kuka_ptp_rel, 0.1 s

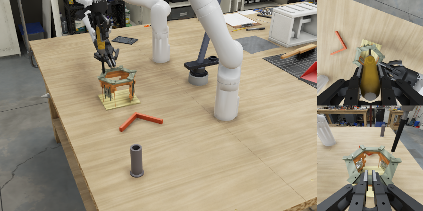R joints -43 68 -63 118 -25 23 118, 429 -75 154, -3 91 -41, 100 3 0, 8. L joints 36 31 2 60 -2 89 -51, 495 20 332, 0 -1 -100, 30 -96 1, 30. Camera 864 1395 827, -36 -78 -51, -91 42 0

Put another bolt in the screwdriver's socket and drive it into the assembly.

R: GRIP(9.0)
L: GRIP(0.0)
